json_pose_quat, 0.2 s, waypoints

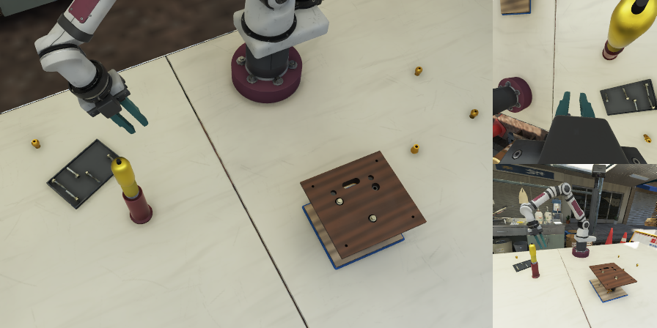R 111 -347 159, 5 31 -95, -1 -95 -32, 19. Camera 719 -395 1005, -45 21 -87, 43 90 0
{"arm": {"position": [0.111, -0.347, 0.159], "rotation": [0.160, -0.987, 0.007, -0.027], "gripper": 0.019}}

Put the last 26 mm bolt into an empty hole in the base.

{"arm": {"position": [0.080, -0.375, 0.121], "rotation": [0.094, -0.991, -0.098, -0.012]}}
